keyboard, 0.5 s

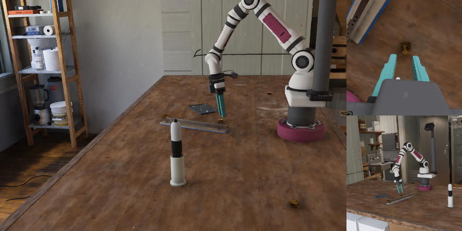R 195 475 1470, 14 98 -10, -15 12 98, 28. Camera 516, -1 31 95, 100 4 0

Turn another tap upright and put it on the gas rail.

> a7 f4 s5 i4 q7 j7
